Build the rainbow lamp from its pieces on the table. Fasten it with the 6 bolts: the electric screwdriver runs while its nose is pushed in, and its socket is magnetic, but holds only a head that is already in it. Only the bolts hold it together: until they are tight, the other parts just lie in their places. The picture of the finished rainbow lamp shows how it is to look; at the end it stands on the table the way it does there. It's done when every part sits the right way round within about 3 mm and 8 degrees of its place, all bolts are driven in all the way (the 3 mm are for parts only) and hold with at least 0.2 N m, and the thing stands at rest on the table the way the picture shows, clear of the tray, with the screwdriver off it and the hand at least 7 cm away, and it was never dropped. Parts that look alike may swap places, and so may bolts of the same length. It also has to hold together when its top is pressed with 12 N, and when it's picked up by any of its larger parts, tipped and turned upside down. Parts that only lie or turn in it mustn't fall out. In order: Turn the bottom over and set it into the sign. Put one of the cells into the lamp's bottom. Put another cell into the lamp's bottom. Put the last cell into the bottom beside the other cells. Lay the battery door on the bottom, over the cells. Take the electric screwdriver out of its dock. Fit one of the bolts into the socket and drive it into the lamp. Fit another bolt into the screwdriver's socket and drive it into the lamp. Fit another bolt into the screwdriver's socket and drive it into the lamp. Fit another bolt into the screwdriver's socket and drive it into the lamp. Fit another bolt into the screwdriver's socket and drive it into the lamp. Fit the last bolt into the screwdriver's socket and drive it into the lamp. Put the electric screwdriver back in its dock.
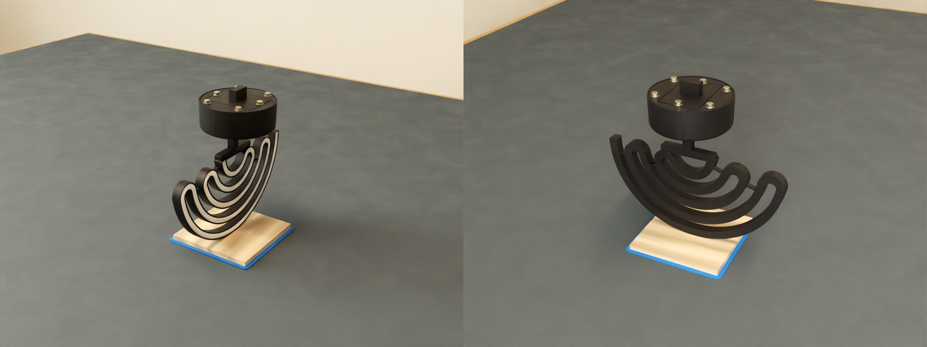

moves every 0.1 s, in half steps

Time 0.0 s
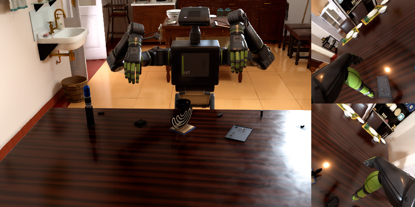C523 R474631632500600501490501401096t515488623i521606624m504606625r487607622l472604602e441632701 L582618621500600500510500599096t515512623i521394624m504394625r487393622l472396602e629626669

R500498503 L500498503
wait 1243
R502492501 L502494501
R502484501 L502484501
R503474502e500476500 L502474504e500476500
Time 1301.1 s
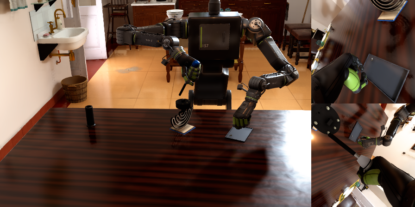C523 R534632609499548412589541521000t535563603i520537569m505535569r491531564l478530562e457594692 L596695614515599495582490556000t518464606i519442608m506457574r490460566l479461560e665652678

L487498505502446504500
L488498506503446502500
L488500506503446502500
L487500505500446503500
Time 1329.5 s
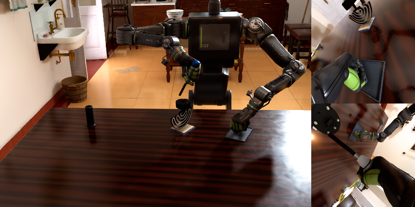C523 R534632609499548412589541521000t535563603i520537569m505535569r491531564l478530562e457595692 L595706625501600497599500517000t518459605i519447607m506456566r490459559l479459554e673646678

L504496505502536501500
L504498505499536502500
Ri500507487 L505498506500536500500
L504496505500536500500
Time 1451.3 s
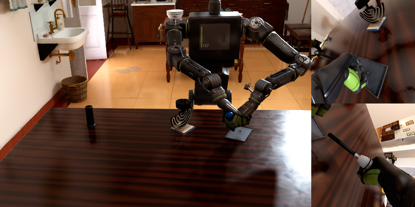C523 R569674569478587457594509468000t535563603i520537569m505535569r492531564l478530561e521615660 L597699625501600497592500539000t517464606i519442608m506457574r490460566l479461559e680638678

hold
L498498503
hold
hold
hold
Rr498510491
hold
hold
hold
hold
hold
hold
hold
hold
hold
hold
hold
hold
hold
hold
Rr499510490
hold
hold
hold
hold
Rr499510491
hold
hold
hold
hold
hold
hold
hold
hold
hold
Rm500511490
Ri500507488
hold
hold
hold
Ri501507488
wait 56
Rm499512491
hold
hold
hold
Rm500511490
hold
hold
L498500503
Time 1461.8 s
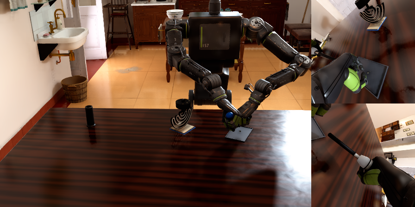C523 R569674569478587457594509468000t535564603i520537569m505535569r491531564l478530561e521615660 L597699625501600497592500539000t517464606i519442608m506457574r490460566l479461559e680638678

L497508505499498502500
L494518508497498505500
L493524510495498507500
L494522508497498505500
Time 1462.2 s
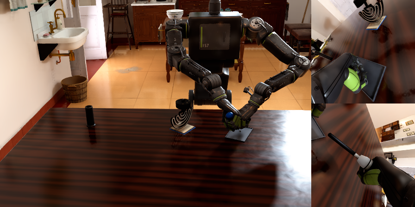C523 R569674569478587457594509468000t535564603i520537569m505535569r491531564l478530561e521615660 L596703626498600495591504540000t517464606i519442608m506457574r490460566l479461559e680640680

L495516507
L498512503
L499508502t500497499i500503499m500500499r500500498l500500499
L499506502m500500497r500500497l500500497
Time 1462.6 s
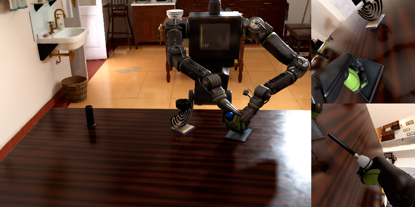C523 R569674569478587457594509468000t535564603i520537569m505535569r491531564l478530561e521615660 L596706627497600495591505540000t517463606i519443607m506457573r490459565l479461559e679642680

Ll501500497
L498498503m500500497r500500497
Lt501499500i500501500m500500497r500500497l501499498
Lm500500497
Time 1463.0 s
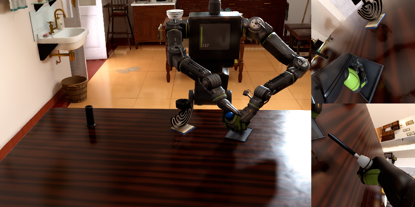C523 R569674569478587457594509468000t535564603i520537569m505535569r491531564l478530561e521615660 L596707627497600495591505540000t517461605i519445607m506457569r490460562l479461556e679642680

Lt500499500i500501500m500500497r500500497l500499498
Lt500498500i500501500m500499498r500499498
hold
Ri500507487 Li500501500m500499499l500499499
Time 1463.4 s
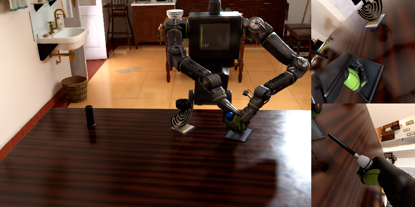C523 R569674569478587457594509468000t535564603i520537569m505535569r491531564l478530561e521615660 L596707627497600495591505540000t518459605i519445607m506456567r490459560l479460554e679642680

Lt500499499i500502499
Rm500511490
Lt500499499
hold
hold
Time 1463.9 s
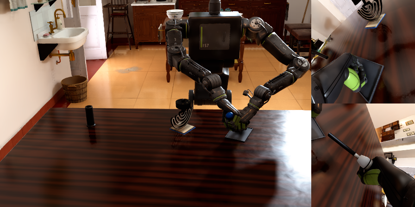C523 R569674569478587457594509468000t535563603i520537569m505535569r491531564l478530561e521615660 L596707627497600495591505540000t518459605i519446607m506456566r490459560l479459553e679642680

Ri501507487
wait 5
L499496502
L499492502
L499490502500504500500t500499500
L499490502500512497500
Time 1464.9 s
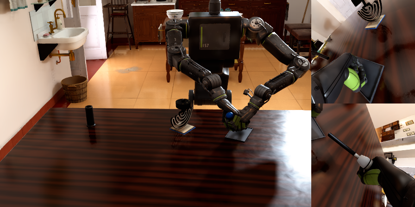C523 R569674569478587457594509468000t535563603i520537569m505535569r491531564l478530561e521615660 L596705627497600495592505538000t518459605i519446607m506456566r490459560l479459553e679642680

L499494502499520494500
L496496502500528493500
L498496503501532491500
L499496502500534490500
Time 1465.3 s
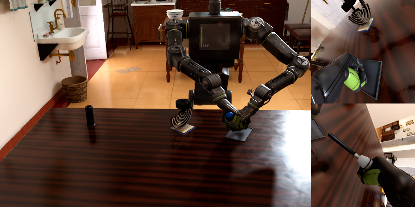C523 R569674569478587457594509468000t535563603i520537569m505535569r491531564l478530561e521615660 L596705627502600495598499517000t518459605i519446607m506456566r490459559l479459553e677639676

L499496502500534490500e481488472
L499496502500534490500
L499496502500534490500
L499498504501534491500
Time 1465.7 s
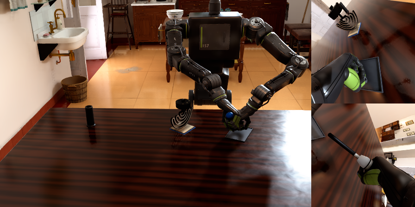C523 R569674569478587457594509468000t535563603i520537569m505535569r491531564l478530561e521615660 L596705626508599494599491491000t518459605i519446607m506456566r490459559l479459553e673637671

L500498503501532491500
L499496502500532490500
L499498502500532490500
L498500503500528490500
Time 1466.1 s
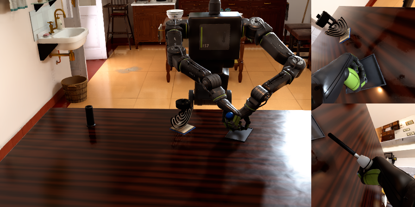C523 R569674569478587457594509468000t535563603i520537569m505535569r491531564l478530561e521615660 L597705626513599491593485467000t518459605i519446607m506456566r490459559l479459553e668636667

Ri501507488 L498502503500520493500i500501500
L499502502500510497500t500499500i500501500
Lt500502500i500498500
L500500503t500503500i500497500
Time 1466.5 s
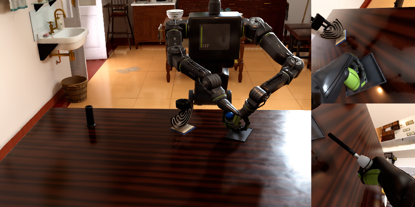C523 R569674569478587457594509468000t535563603i520537569m505535569r491531564l478530561e521615660 L597706626514598490590483461000t518460605i519445607m506456566r490459559l479459553e666636665

L499496502
L499492502t500503500m500500502r500500502l500500502
L497486500i499498500m500501503
L496474495t500502501m500502504
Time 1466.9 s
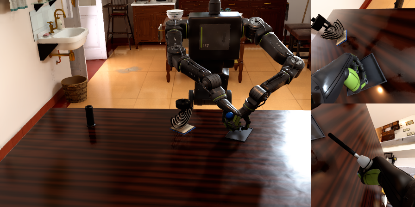C523 R569674569478587457594509468000t535563603i520537569m505535569r491531564l478530561e521615660 L596704626514598490590483461000t518463605i518442607m506456568r490459561l479459555e666636665

L497468491i500499501m500501505r500500502l500500502
L497472491m500500504
L495480494t500501500m500500502r500500502
Lm500499502r500500502l500500502
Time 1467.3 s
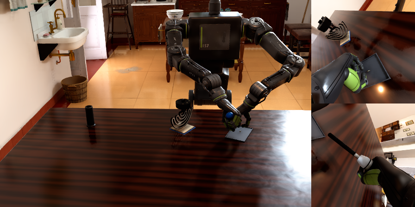C523 R569674569478587457594509468000t535563603i520537569m505535569r491531564l478530561e521615660 L596699624514598490590483461000t518464606i519441608m506457573r490459563l479459557e665634664

L499496502
Lr500500502l500501501
Lr500501502l500502502
hold
Rr498510491
hold
Ri500507488
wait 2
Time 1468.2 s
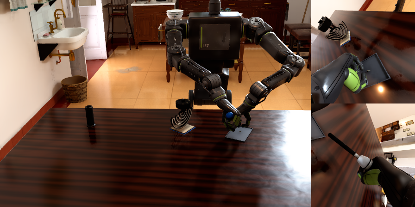C523 R569674569478587457594509468000t535563603i520537569m506535569r491531564l478530561e521615660 L596699624514598490590483461001t517465606i519441608m506456574r490460566l478461560e665634664

Rr499510491
hold
hold
hold
hold
hold
hold
hold
hold
hold
Rr499510491
hold
Ri501507487
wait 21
Ri501507488
hold
hold
hold
hold
Rr500510491
hold
hold
Rr499510491
hold
hold
hold
hold
hold
Rr498510491
hold
hold
hold
hold
Ri500507488
hold
hold
hold
hold
hold
hold
hold
hold
Rr499510491
hold
hold
hold
hold
hold
hold
Ri501507487
hold
hold
hold
hold
hold
hold
hold
hold
hold
hold
Rr499510490
hold
hold
hold
hold
hold
hold
Rr499510491
Ri501507488
hold
hold
hold
hold
hold
hold
hold
hold
hold
Rl500509487
hold
hold
hold
hold
Rm499512491
hold
hold
hold
Ri500507487m500511490
hold
hold
Rl501509486
hold
hold
hold
hold
hold
hold
hold
hold
hold
Rl500508486
hold
Ri501507488m500511490
hold
hold
hold
Lt500498501i500503500
R500502514502502501500 L509490504498504503500t500496501i500505500
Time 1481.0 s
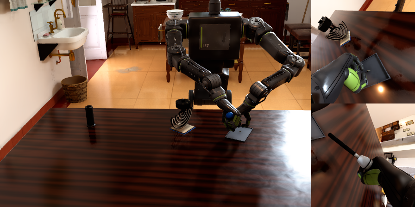C523 R569674569477587457594509468000t535564603i520537569m505535569r491531564l478530561e521615660 L596699624514598490590483460000t518464607i519443608m506456574r490460566l478461560e665634664

R502512526500506503500 L524478507492510509500t500496500i500505500
R505522538500508503500e476498500 L533476508489512512500i501505499
R507528549503508502500 L531480507492512511500t500497499e536488518
R507534553505510503500 L527486504493510510500t500497500
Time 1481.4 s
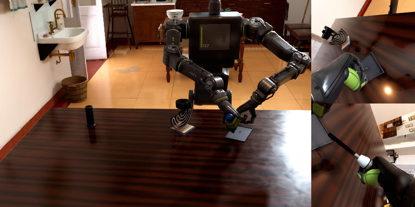C523 R571681577473587460592512463000t535564603i520537569m505535569r491531564l478530561e515615660 L603695625505598482588488454000t518460606i520447608m506456574r490460566l478461560e674632668

R507538553504512505500 L520488502494508508500t500496500i500502500
R507542553504510505500l501509486 L512496504497506505500t500497498i500504498r500500499l501500499
R506536548503508502500 L503502500t502489492i502512492m500500498r500500497l501499498
R505530538502508501500 Lt503481485i504520484m500500497l501500497
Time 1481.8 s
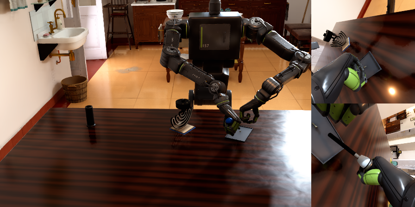C523 R572690587467587463589515456000t535564603i520537569m505535569r491531564l478531562e512617661 L605695624501598480587490451000t517459606i519449607m506456573r490460564l479461558e677631670

R502524528502506501500 Lt505476482i506523481m500500497r500500497
R502514518 Lt504477482m500500497r500500497l500500497
R500506510 Lm500500497
R501500506 Lt504478484i505519484m500500497r500500497l500500498
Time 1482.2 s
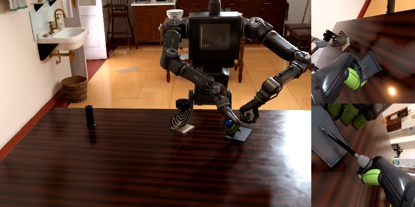C523 R573694590466587464588516455000t535564603i520537569m505535569r491531564l478531562e512619661 L605695624501598480587489451000t517459606i519450607m506456569r491460561l479461555e677631670

R499498504 Lm500500497r500500497l500499498
Lt504479485i505519485m500500497l500499498
Lm500500497r499499498l500499498
Li505518485
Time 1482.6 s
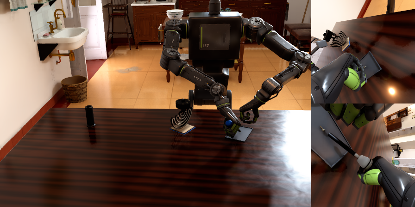C523 R573694590466587465588516455000t535564603i520537569m505535569r491531564l478531562e512619661 L605695624501598480587489451000t517458606i519450608m506456565r490459558l479460553e677631670

Lt503480486i504517486m500499498l500499499
Lr500498499
Rr498510490
Li504518486
Rl500509486
Lt504481486
Li504517486m500500501
Rr499510491
hold
Lt503480486i504518486
hold
Li504517486
Lt504481486
Lt503482487i503516487
Li504516487
Lt504480486i504518486
hold
Li504517486
Lt503483488i503516488
Li504516488
Lt503482487r500500501
Lt504481486i504517486
hold
hold
Lr500500499
Rr499510491
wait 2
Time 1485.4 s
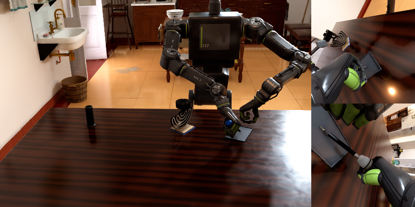C523 R573694590466587465588516455000t535563603i520537569m505535569r491531564l478530561e512619661 L605695624501598480587489451000t517458607i519449608m506455565r490458557l478459552e677631670

hold
hold
hold
hold
hold
hold
hold
hold
hold
hold
hold
hold
hold
Ri500507487
hold
hold
hold
hold
hold
hold
hold
Ri501507487
hold
hold
hold
hold
hold
hold
hold
hold
hold
hold
hold
hold
hold
hold
hold
hold
hold
hold
Rr500510490
Ri501507488
hold
hold
Rr499510491
hold
hold
hold
Rr498510491
hold
hold
hold
hold
hold
hold
hold
hold
hold
hold
Ri500507488
hold
hold
hold
Rr499510490
hold
hold
hold
hold
hold
hold
hold
hold
hold
Rr499510491
hold
Ri501507487
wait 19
Ri501507488
hold
hold
hold
hold
hold
hold
hold
hold
hold
hold
hold
hold
hold
hold
hold
hold
Ri500507488
R499498504
R500502507498500496500
R500506510
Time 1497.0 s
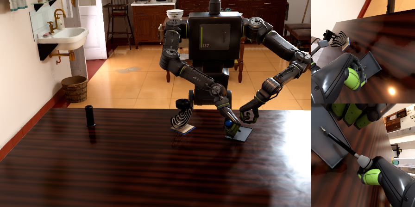C523 R573695591467587464588515455000t535564602i520537569m505535569r491531564l478530561e512620662 L605695624501598480587489451000t517458607i519449608m506455565r490458557l478459552e677631670

R499506509498500496500
R500504507498500496500
R500504507
hold
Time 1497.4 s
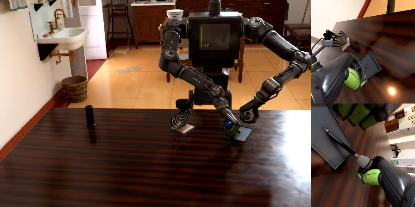C523 R573697592468587463588513455000t535564602i520537569m505535569r491531564l478530562e511621662 L605695624501598480587489451000t517458607i519449608m506455565r490458557l478459552e677631670

R499500504
hold
hold
hold
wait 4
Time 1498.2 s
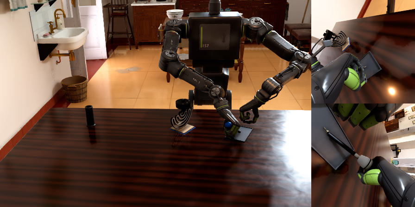C523 R573697592468587463588513455000t535564603i520537569m505535569r491531564l478530562e511622662 L605695624501598480587489451000t517458607i519449608m506455565r490458557l478459552e677631670

Ri501507488
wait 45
L497502505
L484518509500502500500
L474534513500504500500
L475540507
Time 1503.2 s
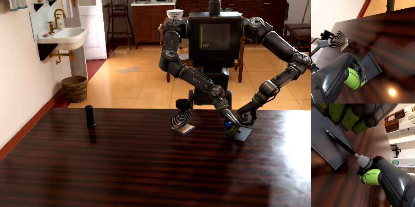C523 R573697592468587463588513455000t535564603i520537569m505535569r491531564l478530562e511622662 L602699626500598480586490450000t517458607i519449608m506455565r490458557l478459552e674634670

L483536503499502502500
L492524501
L497514500
L499508502
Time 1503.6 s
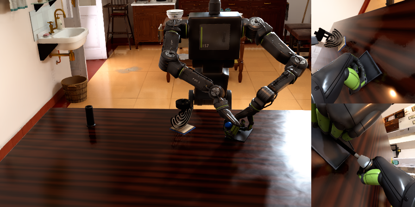C523 R573697592468588463588513455000t535564603i520537569m505535569r491531564l478530562e511622662 L600705625499598480585490449000t517458607i519449608m506455565r490458557l478459552e671637669

L498506503
L499504502t503480486i504518486
L499506502t504478484i505519484
Lt504478483m500500499
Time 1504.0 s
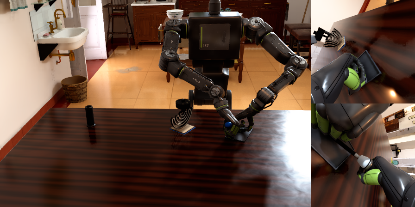C523 R573697592468587463588513455000t535564603i520537569m505535569r491531564l478530562e511622662 L600706625499598480585490449000t517458606i519450608m506455565r490458557l478459552e671637670

Lt504478484
Lt504478483
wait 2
Li505520484r500500499
Ll500500499
R501496506 L499502502i505519484
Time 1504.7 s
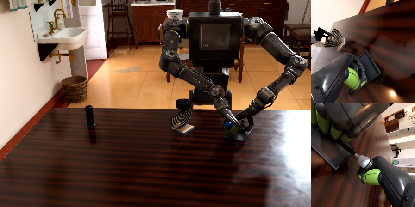C523 R573697592468587463588513455000t535564603i520537569m505535569r491531564l478530562e511622662 L600706625499598480585490449000t517458606i519450608m506455564r490458557l478459552e671637669

R501496508 Lt504478484
R501496508r498510491 L499500502
R501496508
R501496508 Lt504479484
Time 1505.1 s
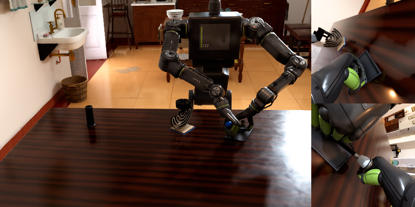C523 R574697593468587463588513454000t535564603i520537569m505535569r490531564l478530561e510622663 L600706625499598480585490449000t517458606i519449608m506455564r490458556l478459551e671637669

R503498509
Rr499510491
R504500508500500500500
R504498508
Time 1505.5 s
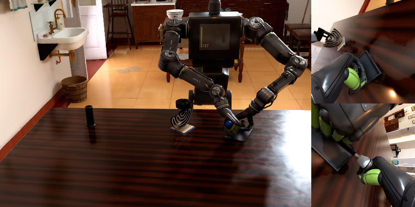C523 R574697594468587463588513454000t535564603i520537569m505535569r491531564l478530561e510622663 L600706626499598480585490449000t517458606i519450608m506455564r490458556l478459551e671637670

R503498507501498498500
hold
R498496503i501507487 L500498503
R498494503500500500500 L500496503
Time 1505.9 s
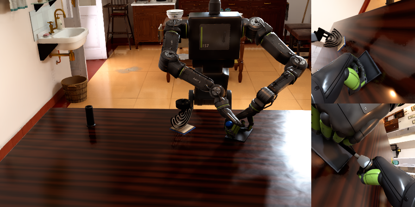C523 R575697594469588464588512454000t535564603i520537569m505535569r491531564l478530561e510622663 L600706626499598480585490449000t517458606i519449608m506455564r490458556l478459551e671637670

R497494500 L502488504
R497490498 L503478507l500500501
R495486497499498502500e503488495 L508468506t504480486i504517486m500500501r500500501
R493484493 L514460500500498500500t502489492i502509493m500502503r500502502l500500503
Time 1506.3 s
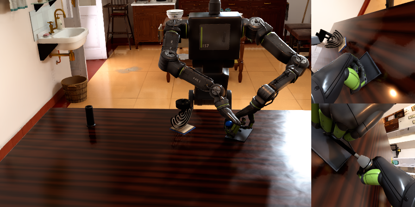C523 R574696593468587463588513454000t535563603i520537569m505535569r491531564l478530561e510621662 L601702626499598480585490449000t517458606i519449608m506455564r490458557l478459552e674636670

R491484492498500499500 L519458494t501500498i500498498m500501504r500502506l501503504
R491484489r499510491 L516464491501498498500t500505500i499493500m500500506r500501504l501501504
R491486492500500500500 L509476494m500500506r500500503
L503488500500498500500m500500505r500500502l500500502
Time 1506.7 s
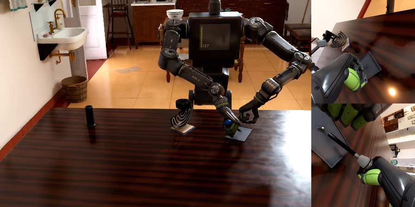C523 R572693591468587463588513454000t535563603i520537569m505535569r491531564l478530561e510619662 L605695625500598481586490450000t517462606i519444607m507456570r490459562l479460556e676632670

Lm500501504r500500502
Lt500501500m500500502r500500502l500500502
Lr500500502l500500502
Lr500500502
Ri500507488 Lr500500502
L499498502
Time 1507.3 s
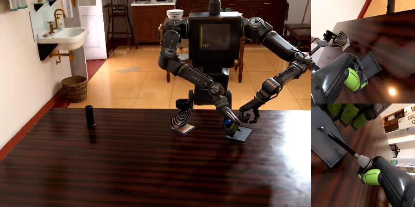C523 R572693590468587463588513454000t535564603i520537569m505535569r491531564l478530562e510619662 L605695624500598480586490451000t517464606i518442608m507457574r490460566l478461559e677632670

Ll501500501
hold
hold
hold
hold
hold
hold
hold
hold
hold
hold
hold
hold
Ri501507487
hold
hold
hold
Rr500510490
hold
hold
hold
hold
Rr499510491
hold
hold
Rr498510490
hold
hold
hold
Rr499510491
hold
hold
hold
Ri501507488
hold
hold
hold
hold
hold
hold
hold
hold
hold
hold
hold
hold
hold
Ri500507488
hold
hold
hold
hold
hold
hold
hold
hold
hold
hold
hold
hold
hold
hold
Ri501507488
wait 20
Rl501509485
hold
hold
hold
hold
hold
Rl500509486
hold
hold
Rm499512491
hold
hold
hold
hold
hold
Rm500511490
hold
hold
hold
hold
hold
hold
hold
hold
hold
hold
hold
hold
hold
Rl501509487
hold
hold
hold
hold
Rm500511490
hold
hold
hold
Rl500509487
hold
hold
Ri500507487
hold
hold
hold
hold
hold
hold
Ri501507487
hold
hold
hold
hold
Rl500508486
hold
hold
hold
hold
hold
hold
hold
hold
hold
hold
Ri501507488l501509486
hold
hold
hold
hold
hold
hold
hold
hold
hold
hold
hold
hold
hold
hold
hold
hold
hold
hold
Ri500507488
hold
hold
Rl500509486
hold
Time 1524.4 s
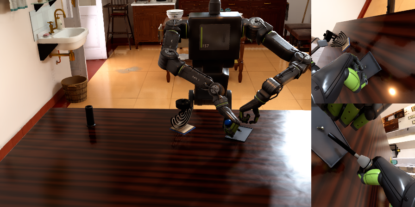C523 R572693591468587463588513454000t535564602i520537569m505535569r491531564l478531562e510619662 L605695624500598480586490451000t517464606i518442608m507457574r490459566l479461560e677632670

R493490503502502497500 L503486502496498492500e503484495
R488480504505504493500 L512470504490496483500t500498500i500502500
R480474508510506490500 L518456503484494477500t500496500i500505500
R473474518516508484500 L522450500481492472500
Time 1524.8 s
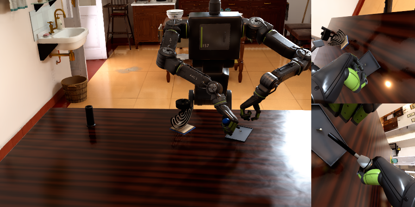C523 R570691591471590467587511453000t535564602i520537569m505535569r491531564l478530562e507618662 L608689624511596474586477454000t517462606i519444608m507457574r490459566l479461560e679627670

R465472526523512477500 L522446496475488470500t500496500i500505500
R459472535528514471500 L523446492469486471500t500497500i500503500
R455472540530516467500 L521452488465482473500t500500499i500502499
R455476544533518467500 L516458484463480477500t502492495i502509494m500500499r500500498l500500498
